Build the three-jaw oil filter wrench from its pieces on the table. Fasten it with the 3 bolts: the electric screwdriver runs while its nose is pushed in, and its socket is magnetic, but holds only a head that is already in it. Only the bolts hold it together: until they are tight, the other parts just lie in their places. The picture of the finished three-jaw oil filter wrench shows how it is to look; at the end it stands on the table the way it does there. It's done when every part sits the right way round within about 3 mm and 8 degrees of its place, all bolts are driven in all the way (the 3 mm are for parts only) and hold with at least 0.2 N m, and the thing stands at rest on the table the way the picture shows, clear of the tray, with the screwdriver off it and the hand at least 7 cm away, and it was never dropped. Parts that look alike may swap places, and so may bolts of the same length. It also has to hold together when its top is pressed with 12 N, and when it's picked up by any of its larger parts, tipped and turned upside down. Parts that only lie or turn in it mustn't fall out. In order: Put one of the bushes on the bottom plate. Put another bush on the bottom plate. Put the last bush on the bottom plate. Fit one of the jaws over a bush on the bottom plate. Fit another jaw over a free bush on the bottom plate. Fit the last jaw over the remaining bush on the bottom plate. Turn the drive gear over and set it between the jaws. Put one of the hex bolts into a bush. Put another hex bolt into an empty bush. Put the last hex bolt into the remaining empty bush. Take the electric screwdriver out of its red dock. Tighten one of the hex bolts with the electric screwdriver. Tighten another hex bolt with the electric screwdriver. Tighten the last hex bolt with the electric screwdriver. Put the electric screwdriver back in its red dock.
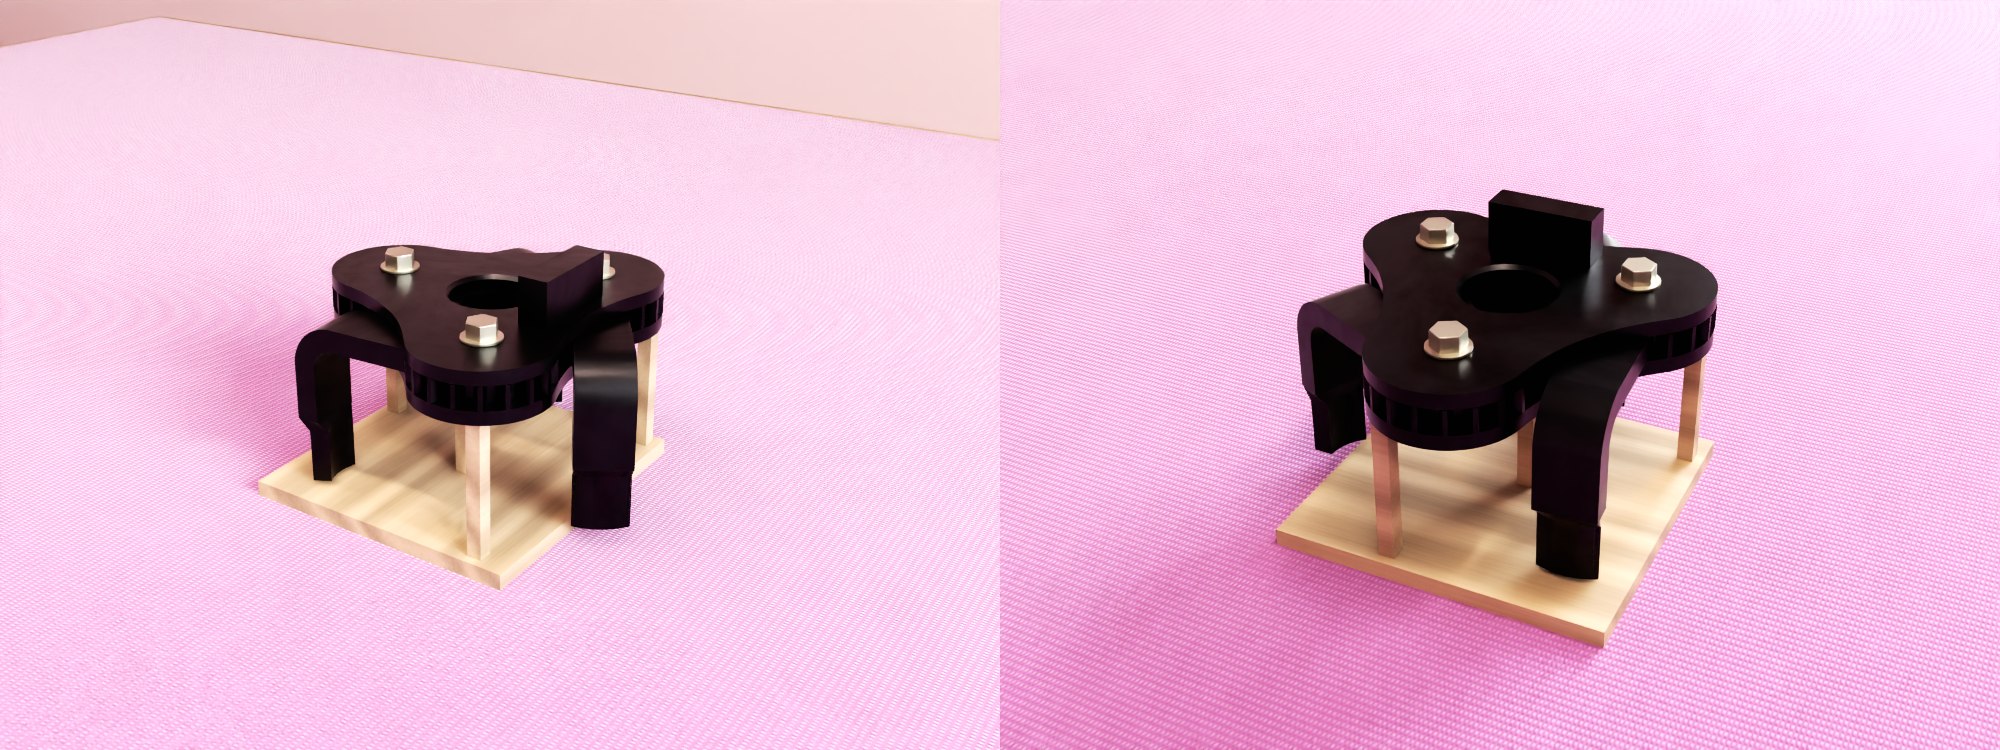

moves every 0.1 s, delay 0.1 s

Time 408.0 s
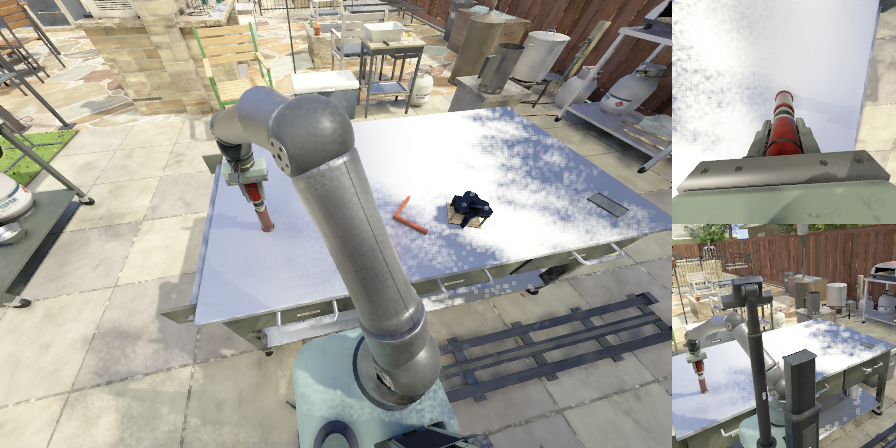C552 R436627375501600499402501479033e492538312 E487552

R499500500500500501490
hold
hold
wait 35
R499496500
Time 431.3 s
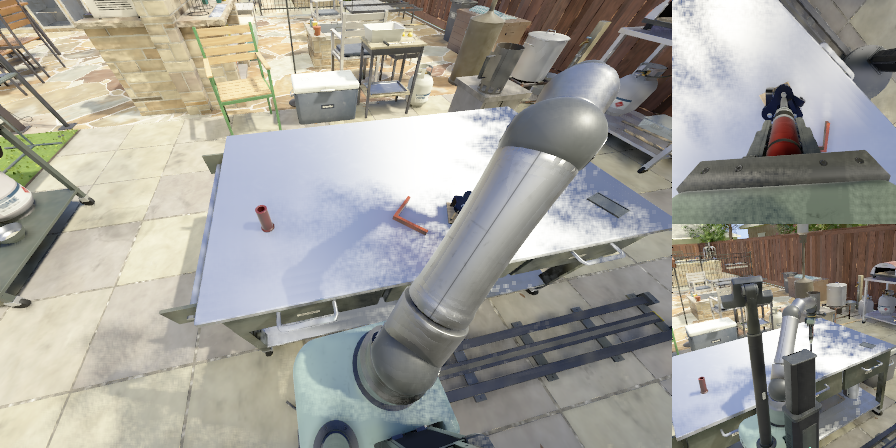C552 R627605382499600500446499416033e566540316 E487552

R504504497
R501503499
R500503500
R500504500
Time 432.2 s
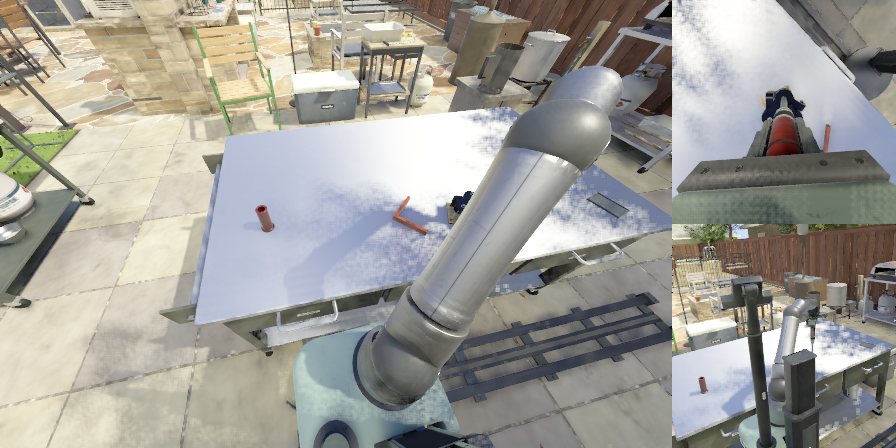C552 R628607381499600500446499416033e567540316 E487552

R500504500
R500505500
R500506500
R500503500
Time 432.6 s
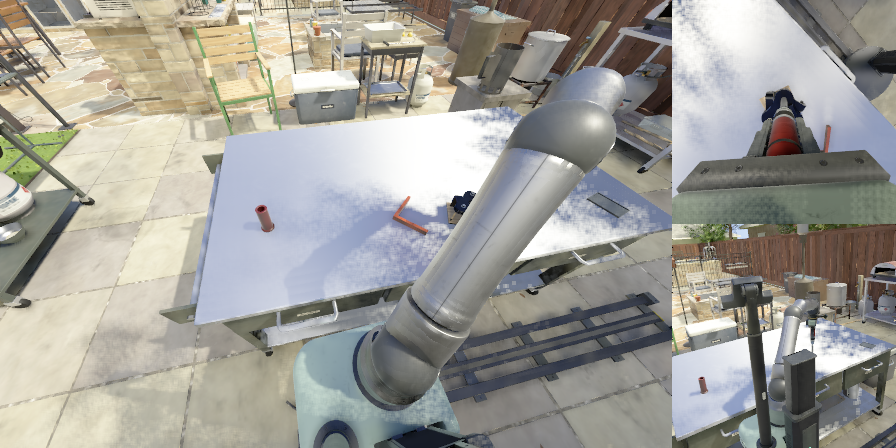C552 R628608381499600500446499416033e568540315 E487552

R500505500
R500505501
R500505501
R500506501
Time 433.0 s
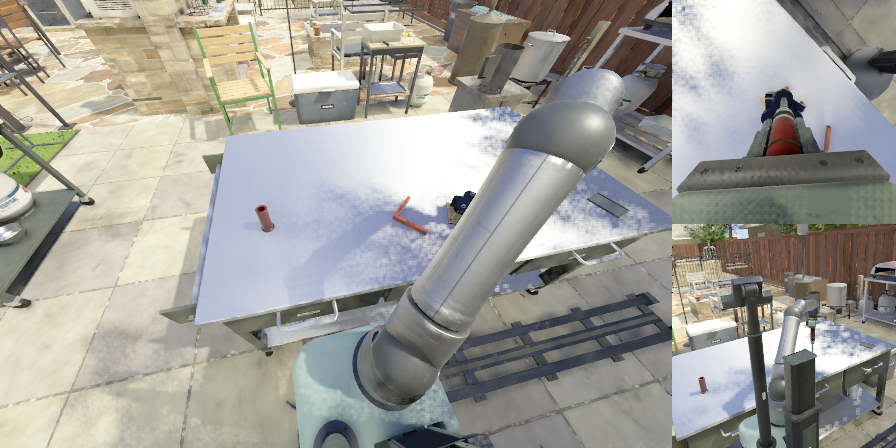C552 R628609381499600500446499416033e568540315 E487552

R500506500
hold
R500506500
R500506501
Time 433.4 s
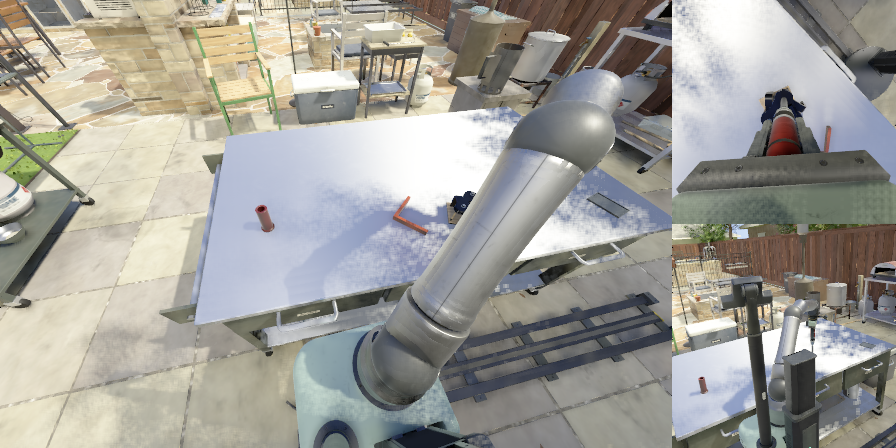C552 R628609381499600500446499416033e568540315 E487552

R500506501
hold
R500506500
R500506500
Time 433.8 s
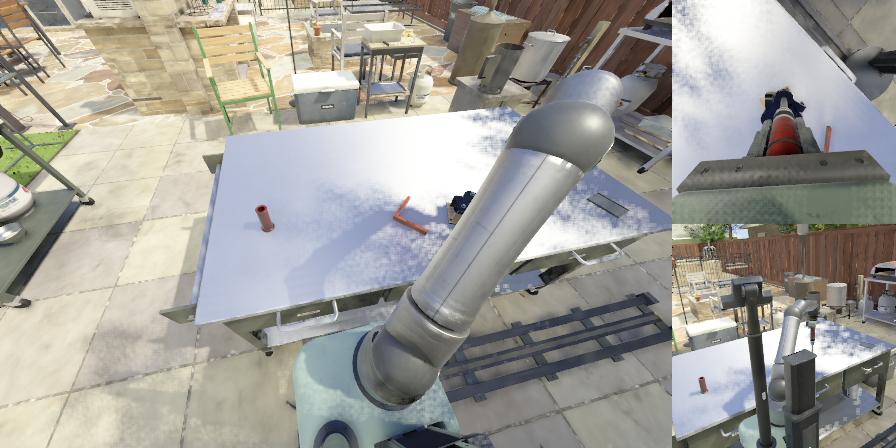C552 R628610381499600500446499416033e568540315 E487552

R500507501
hold
hold
hold
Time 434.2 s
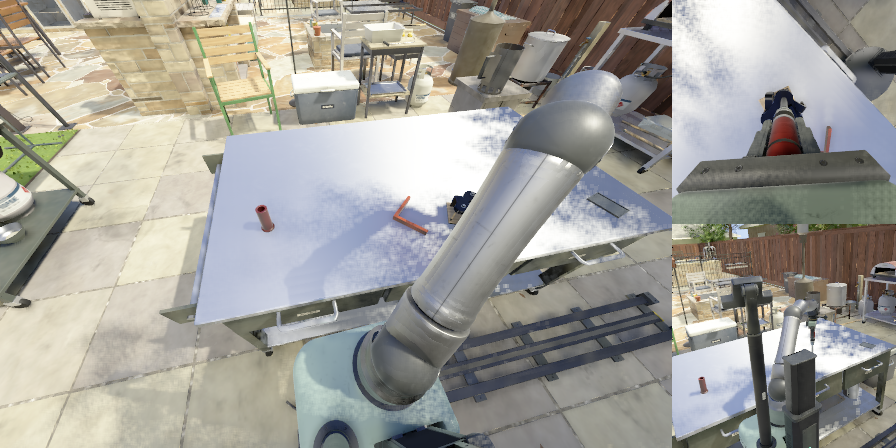C552 R628610381499600500446499416033e568540316 E487552

R500506500
R500507500
hold
hold
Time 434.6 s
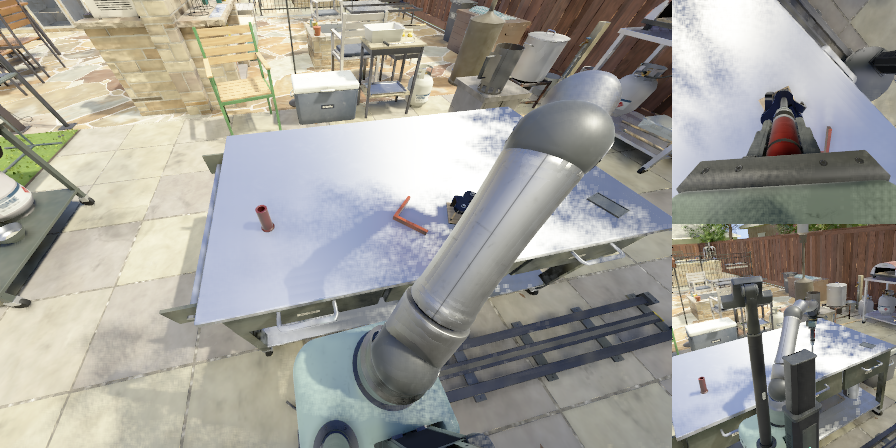C552 R628610381499600500446499416033e568540315 E487552

hold
hold
R500506501
hold
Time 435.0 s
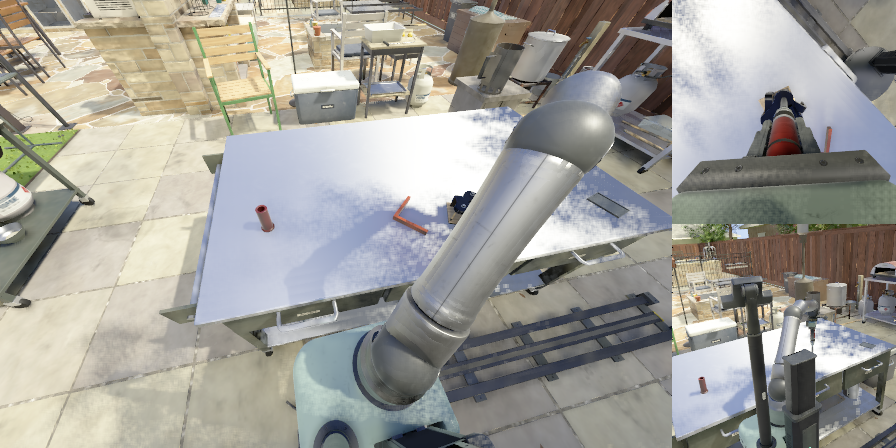C552 R628610381499600500446499416033e568540316 E487552

R501506501
hold
hold
Re504500496
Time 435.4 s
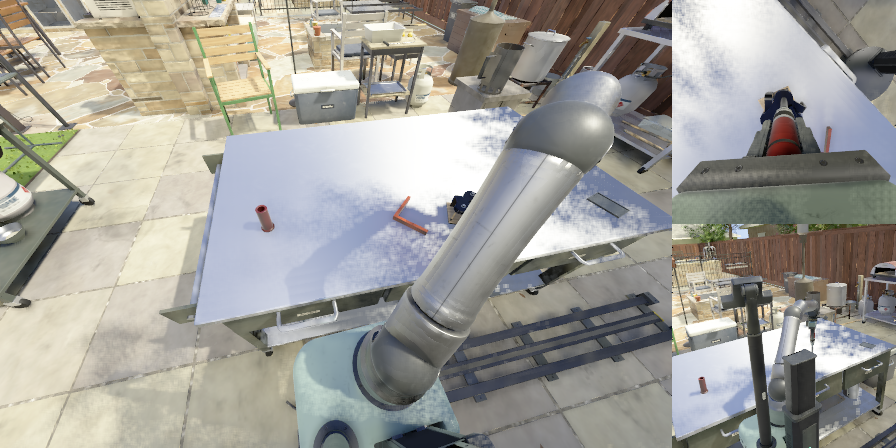C552 R628611381499600500446499416033e568541316 E487552

R500505501
R501503501
R501500501
R501497500
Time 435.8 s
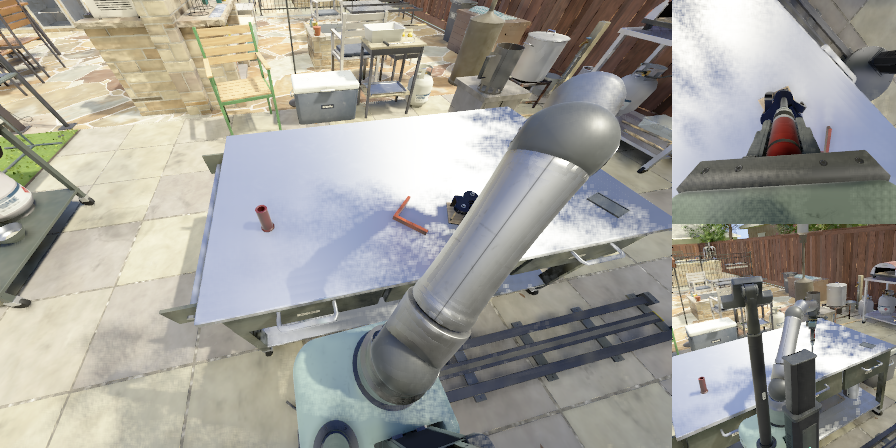C552 R628610381499600499446499416033e569541315 E487552

R500492501
R500487502
R498482506
R496485510
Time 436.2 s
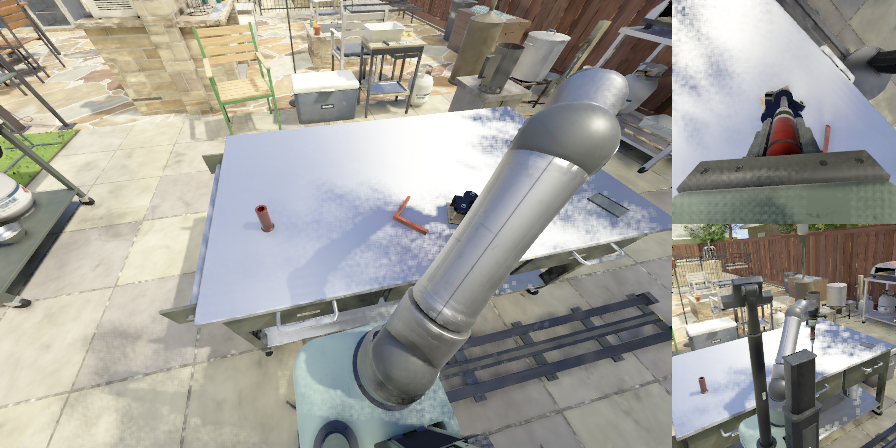C552 R628606382499600500446499416033e569540315 E487552

R493490516
R490495523
R488498527
R488498528499500499500
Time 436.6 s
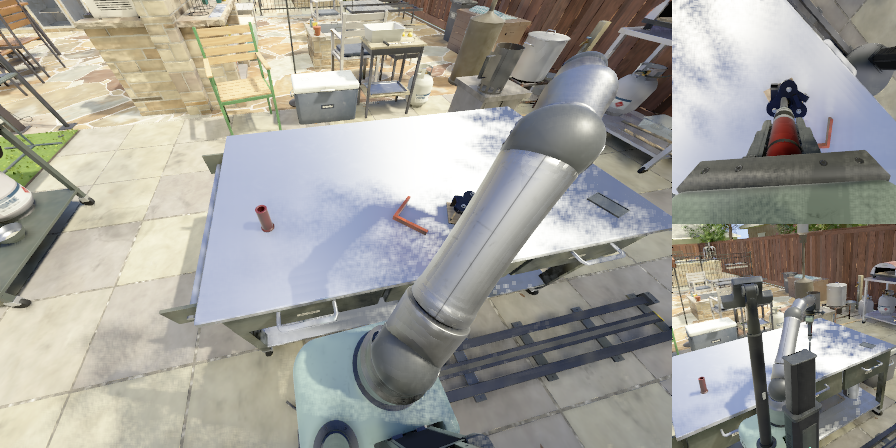C552 R624603390499600500446499416033e569545320 E487552

R489500524
R491503518
R495503511
R497502506
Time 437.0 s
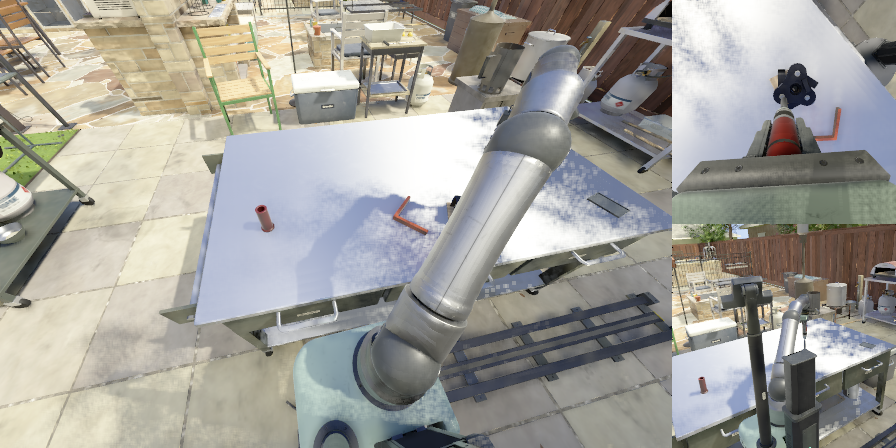C552 R620603400500600499446499416033e569549326 E487552

hold
R500500500
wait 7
R501500499
R502501498
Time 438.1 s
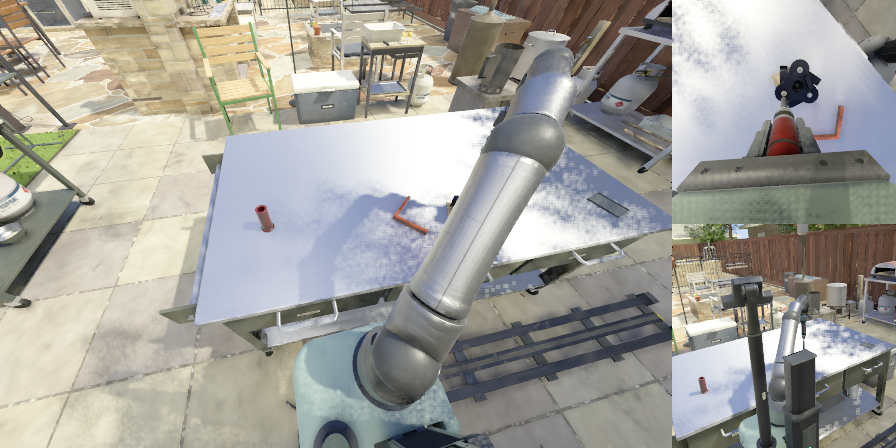C552 R620604401500600499446499416033e569550327 E487552

R505502496
R507503495
R506503496
R503504498
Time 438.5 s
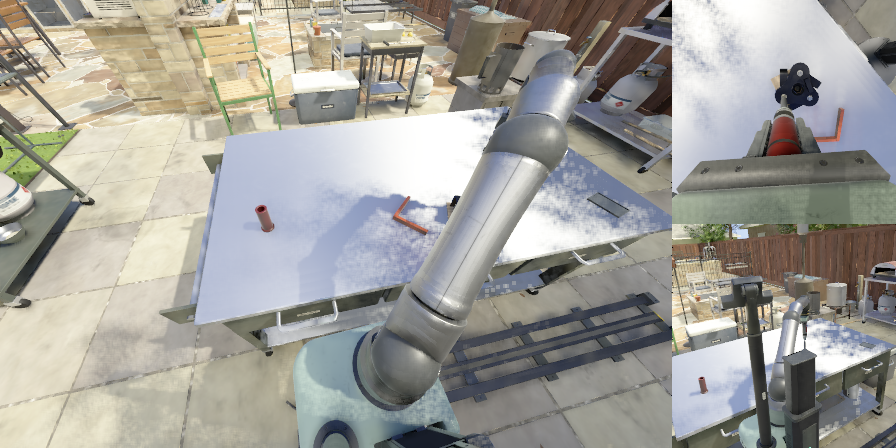C552 R622606399500600499446499416033e570550326 E487552

R501504499
hold
hold
hold
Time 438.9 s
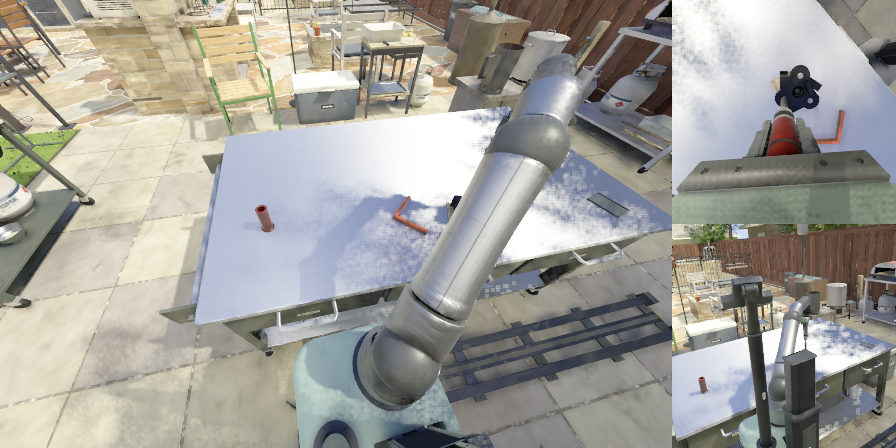C552 R623607399499600499446499416033e570550326 E487552

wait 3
R500502500
R500503500
R500504500
R500504500
R500504500
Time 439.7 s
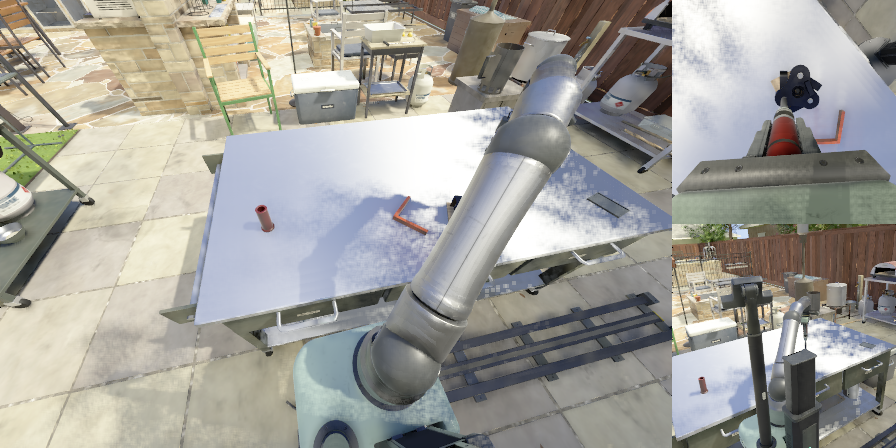C552 R622607399499600499446499416033e570549326 E487552

R501504500
R500502500
R500504500
R500505500
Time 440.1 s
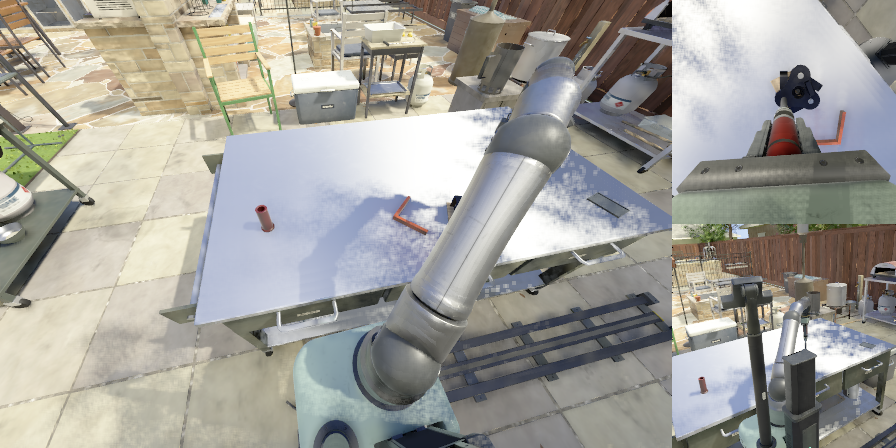C552 R622608399500600499446499416033e570549326 E487552

hold
R501505500
hold
R500505500
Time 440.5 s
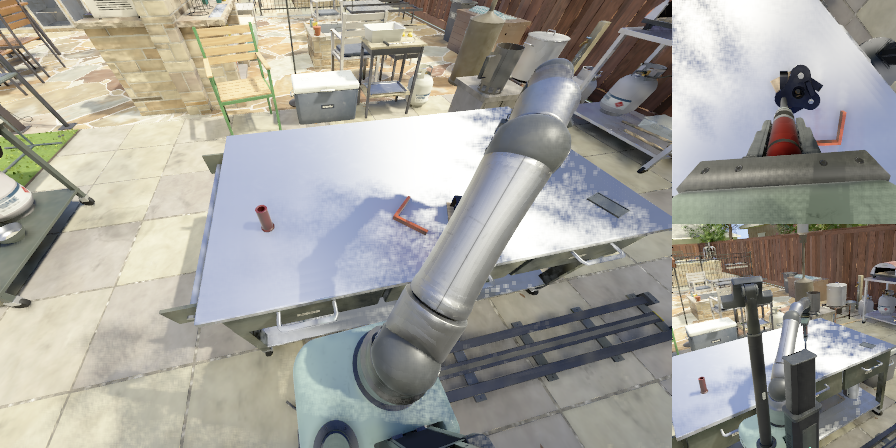C552 R623609399499600499446499416033e570549326 E487552

R500505500
hold
R500505501
R500506501
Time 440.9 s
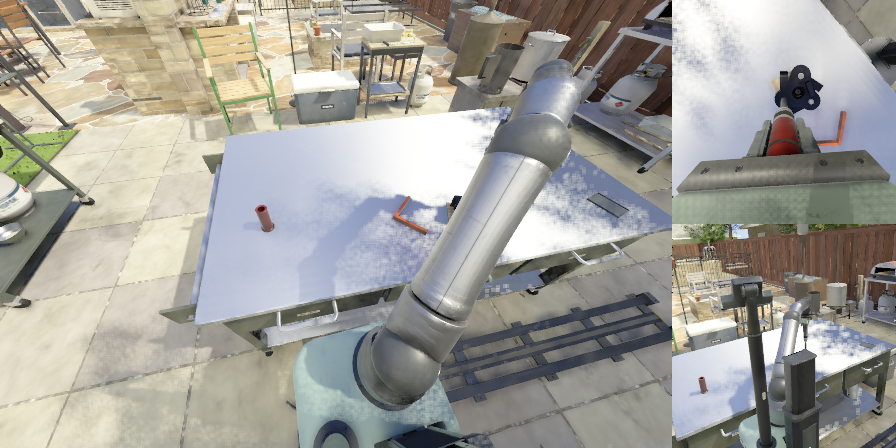C552 R622609399500600499446499416033e570549326 E487552

hold
R501506500
hold
hold
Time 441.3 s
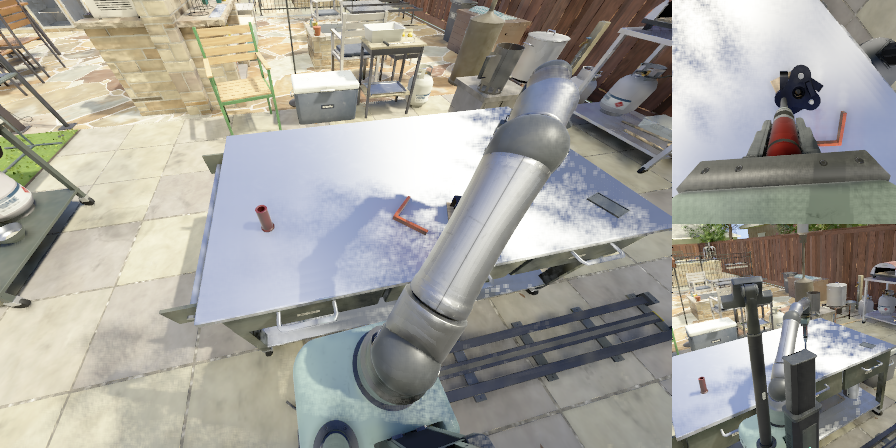C552 R623610399499600499446499416033e570550326 E487552

R500506500
hold
R500506501
hold
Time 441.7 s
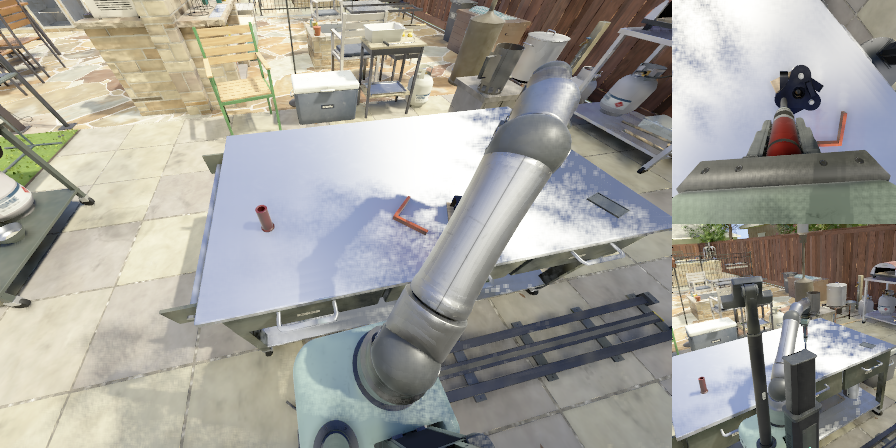C552 R623610399500600499446499416033e570549326 E487552

R501506500
hold
hold
hold
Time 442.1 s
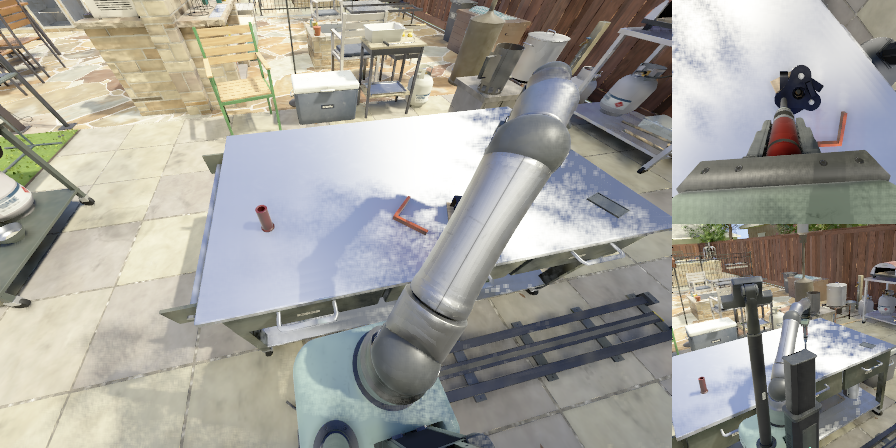C552 R623610399500600499446499416033e570549326 E487552

hold
R500505500
Re505501497
hold
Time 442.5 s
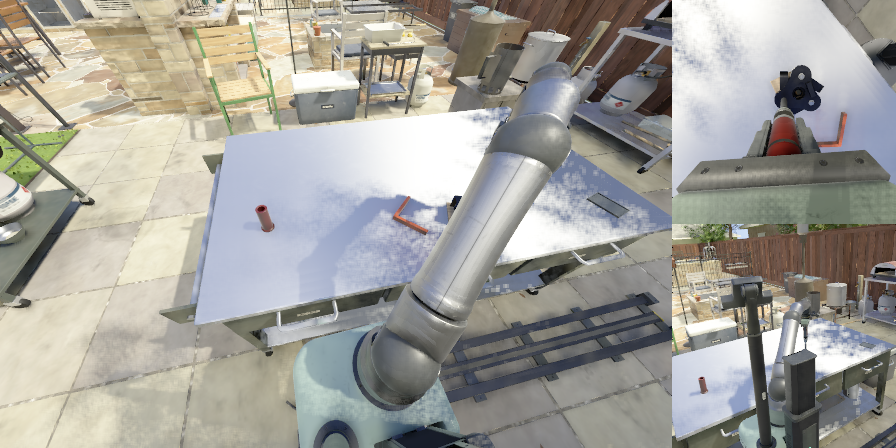C552 R623610399500600499446499416033e570549325 E487552

R501506501
R500506501
hold
hold
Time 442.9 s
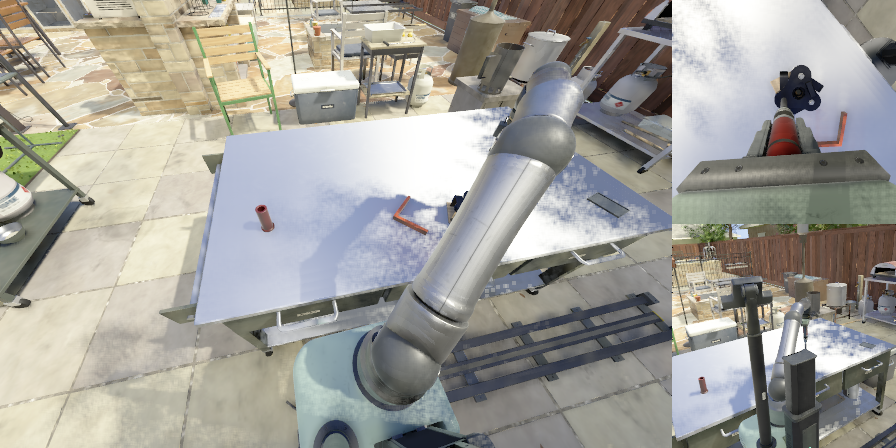C552 R622610399500600499446499416033e571549325 E487552

hold
R501507500
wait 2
R500507501
hold
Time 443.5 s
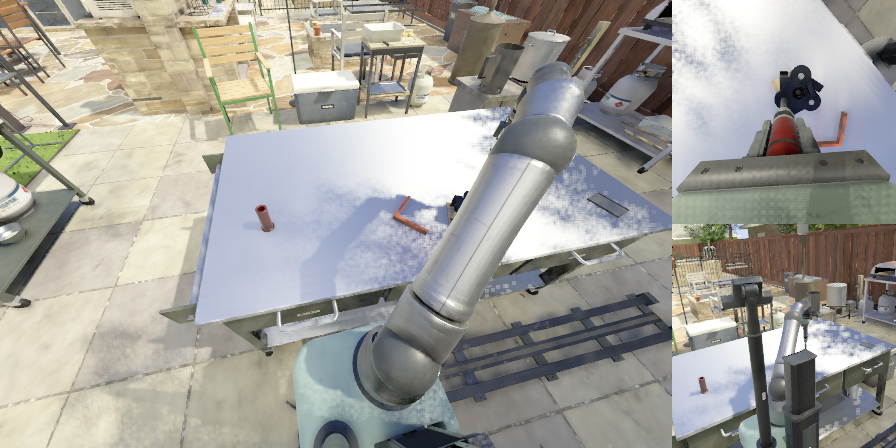C552 R623610399500600499446499416033e571549325 E487552

hold
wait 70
R501505501
R501503501
R500499501
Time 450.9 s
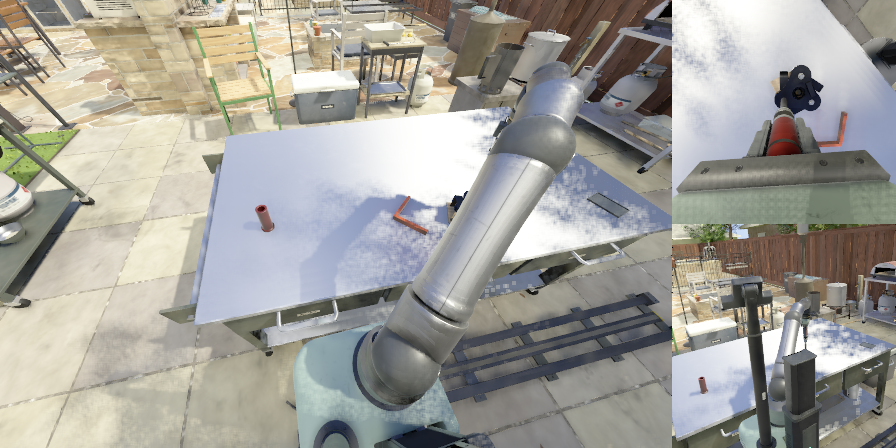C552 R623610399500600499446499416033e571550325 E487552

R500494500
R500487501
R500479501
R499475500
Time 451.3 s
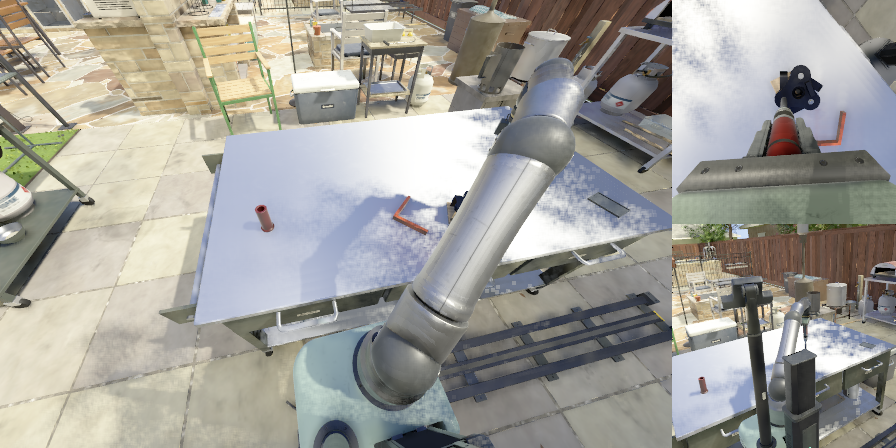C552 R622606399500600499446499416033e571550325 E487552

R500477500
R500482500
R500489500
R500494500
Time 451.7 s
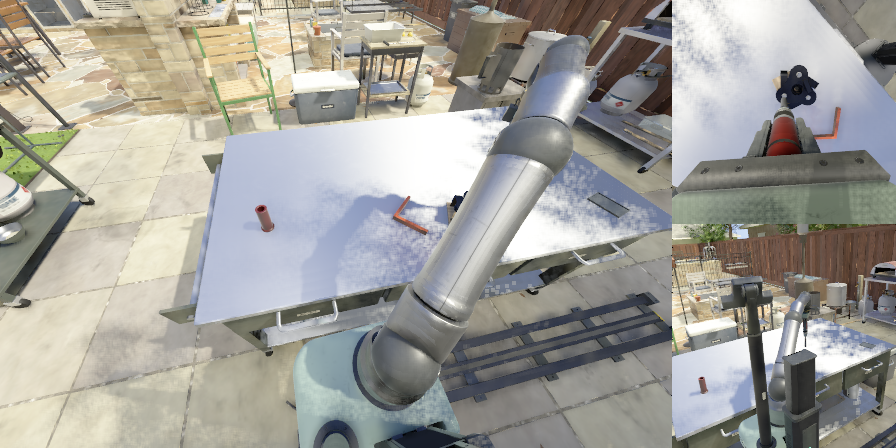C552 R622598399500600499446499416033e571551326 E487552

hold
hold
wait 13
R498499500
R493499499500501500500
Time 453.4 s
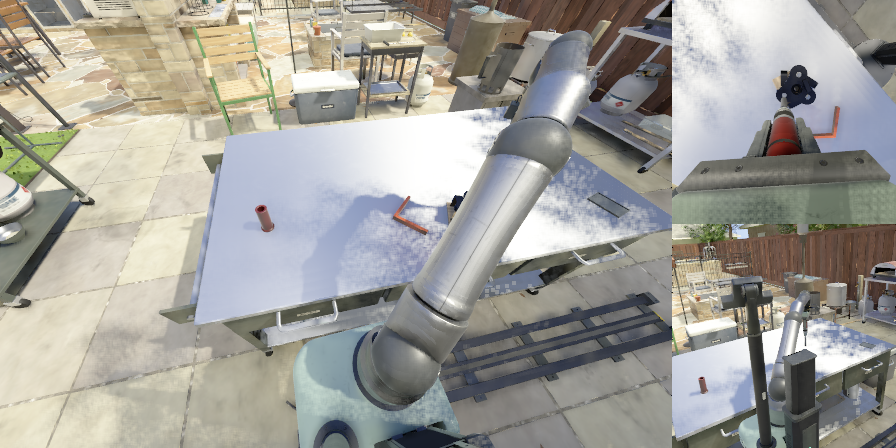C552 R622597399500600499446499416033e571551326 E487552

R483499497500502500500
R470499496500504500500
R459499496500505500500
R453497494500505500500
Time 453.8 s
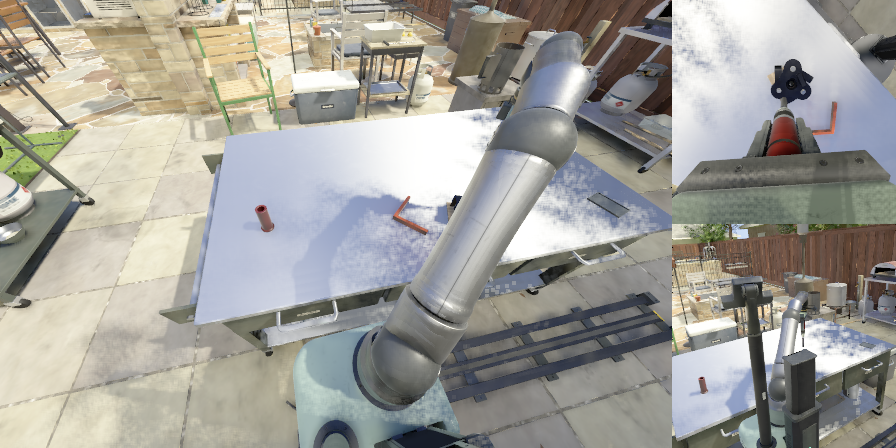C552 R613597398500600499442499419033e563542321 E487552

R451496492500506500500
R451497493500506500500
R450499495500506500500
R448498495500506501500
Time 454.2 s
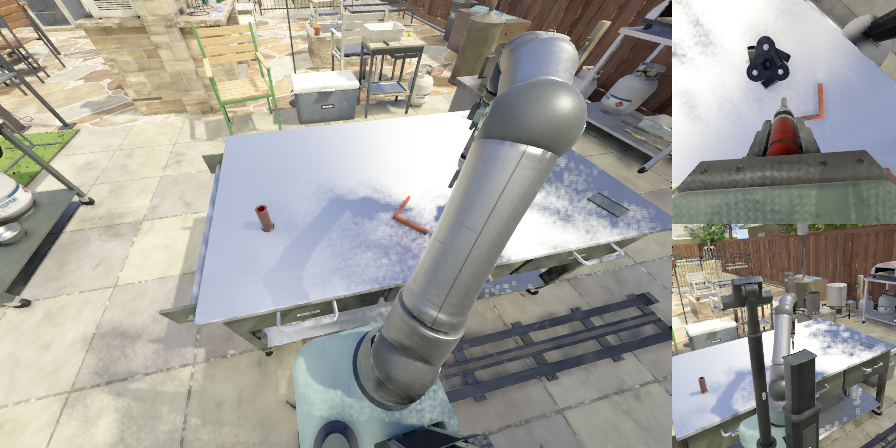C552 R591597395500600499435500424033e551532312 E487552

R448497493500506501500
R450498492500506500500
R451498493500506500500
R450498494500506500500
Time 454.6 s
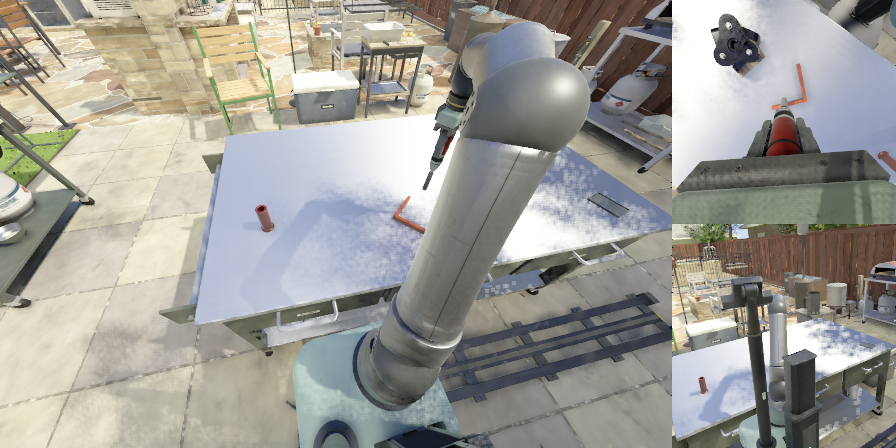C552 R568596391500600500428500431033e541526305 E487552

R449499494500506500500
R449499493500506500500
R450499493500506501500
R449499493500506501500
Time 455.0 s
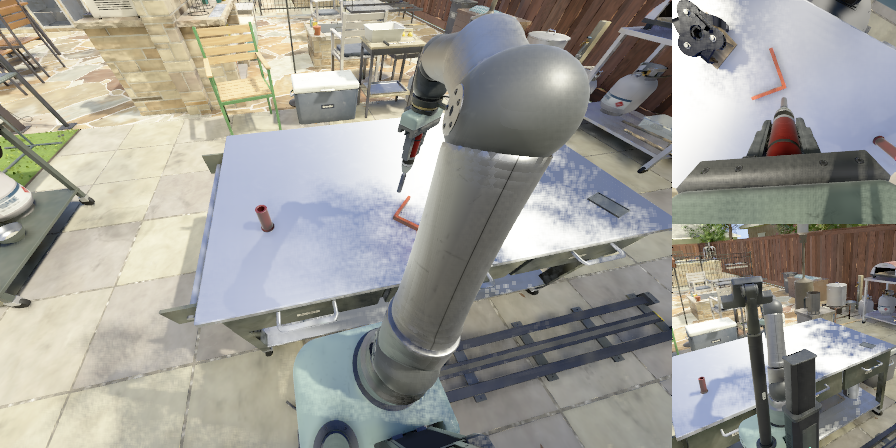C552 R546596388500600500422500438033e534523299 E487552

R449498494500506500500
R448499495500506500500
R448499496500506501500
R449499496500506501500
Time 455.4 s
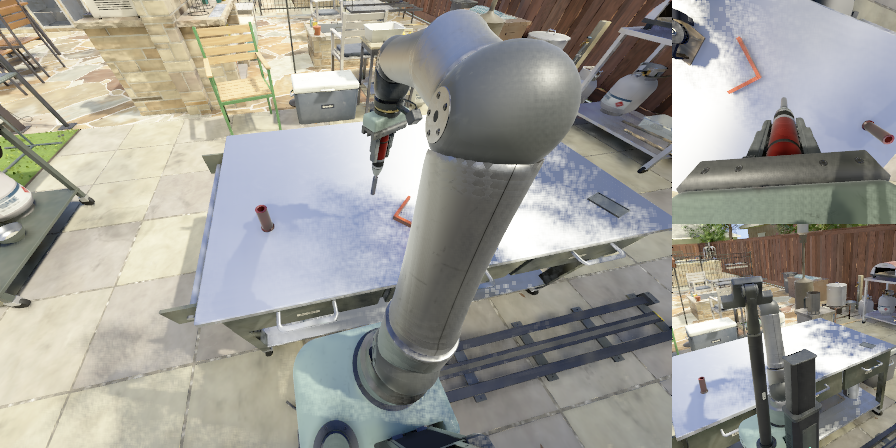C552 R523596386500600500416500446033e529522296 E487552

R450498496500506500500
R450498496500506500500
R451498495500506500500
R452498494500506500500
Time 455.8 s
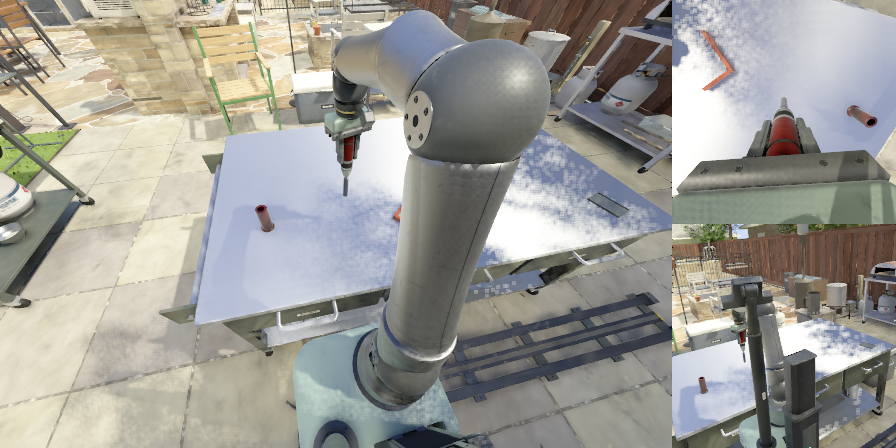C552 R500596384500600500411500454033e524523298 E487552

R451498493500506500500
R449498494500506501500
R448498494500506501500
R448499493500506500500
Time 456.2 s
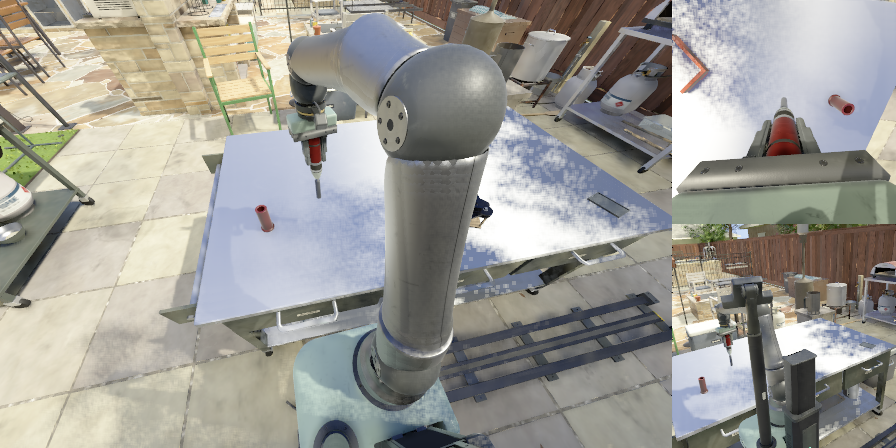C552 R478595381500600500407500462033e518525301 E487552

R448499493500506500500
R447499493500506500500
R447500494501506501500
R450500495501506501500
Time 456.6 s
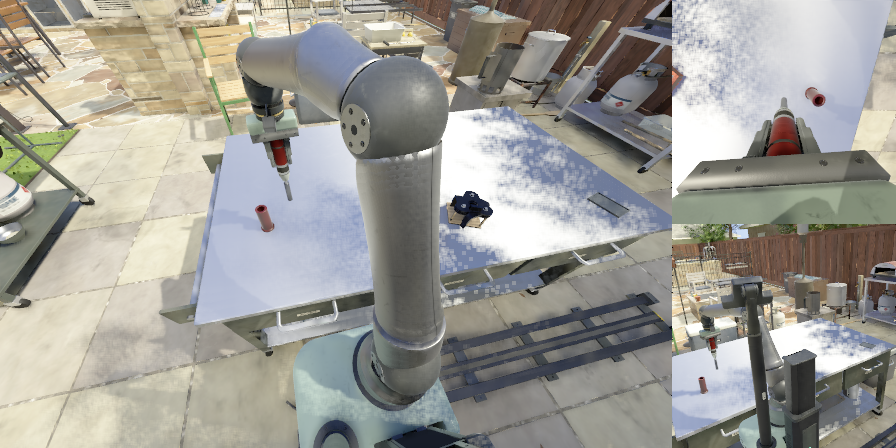C552 R455596377501600500404501471033e508529307 E487552

R457501496500505500500
R466505496500504500500
R477508496
R489507498500501501500
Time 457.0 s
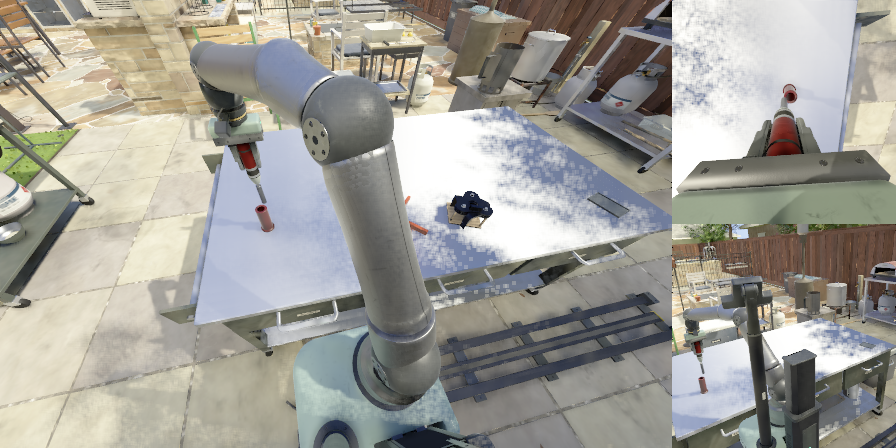C552 R437597375501600500402501478033e500534311 E487552

R497505500
R500502500
hold
hold
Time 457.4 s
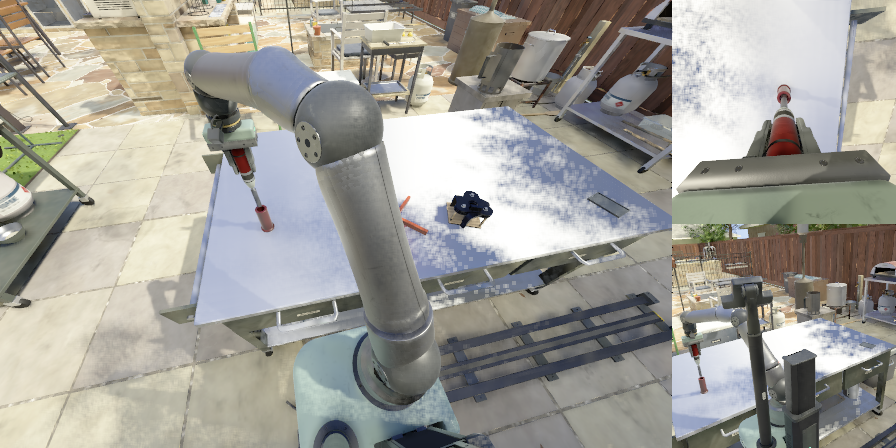C552 R436600375500600500402500479033e500534311 E487552

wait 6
R500500500
R501501500
R501505500
R501511500
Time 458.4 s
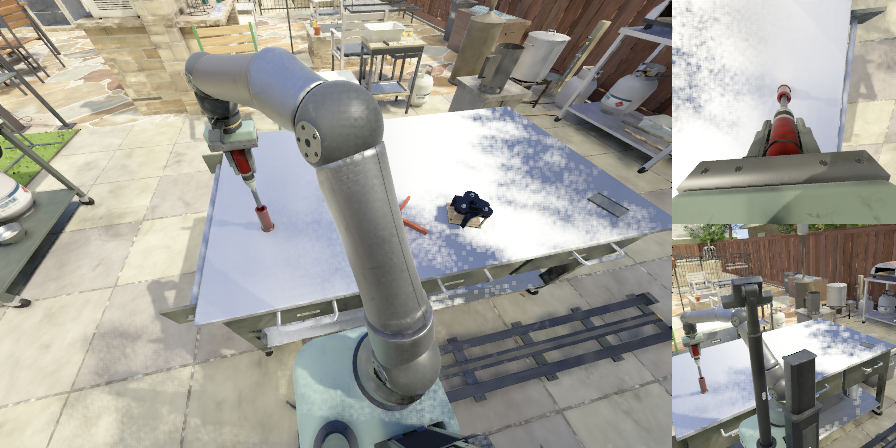C552 R436601375500600500402500479033e500534311 E487552

R501517500
R501521500
R500523500
R500524501
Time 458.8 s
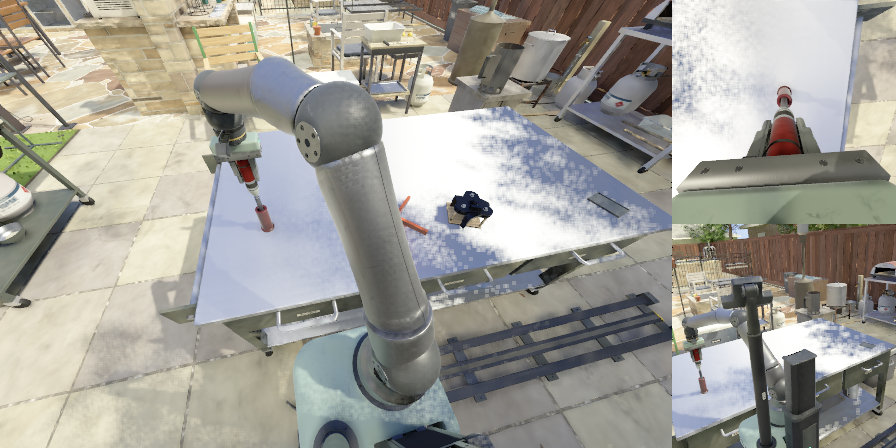C552 R436610375500600500402500479033e499535312 E487552

R501524500
R501523500
R501521500
R500518499
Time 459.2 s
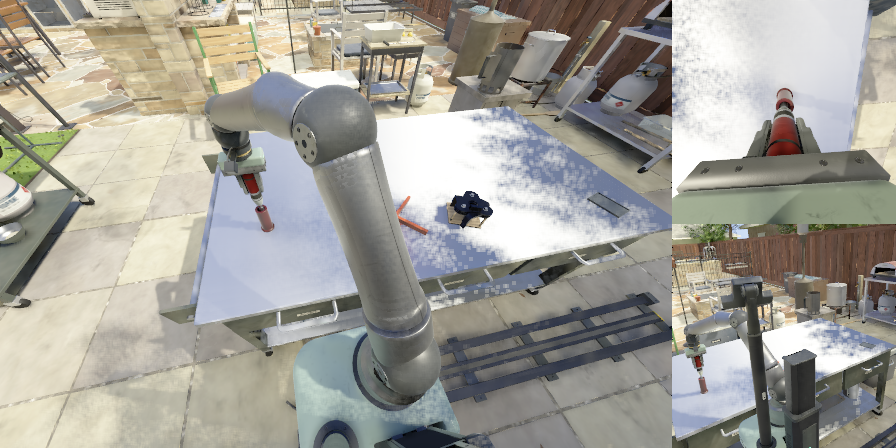C552 R436621375500600500402500479033e498536314 E487552

R500513499
R500510499
R500507499
R500504499
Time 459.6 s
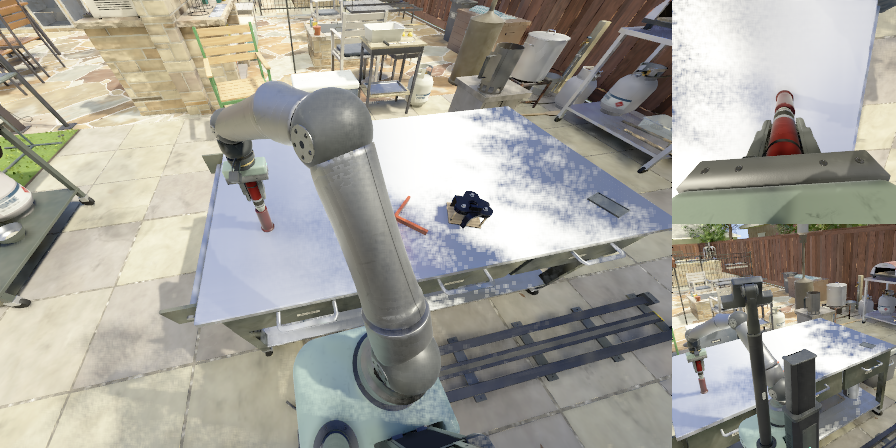C552 R436626375500600500402500479033e498537315 E487552

hold
hold
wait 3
R501501500500500499519
hold
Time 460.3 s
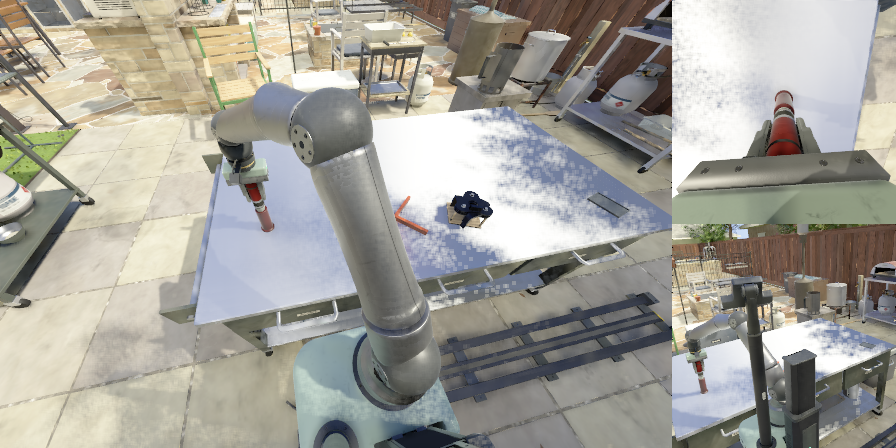C552 R436627375500600500402500479036e497537315 E487552

hold
hold
hold
R500497499
R499493499
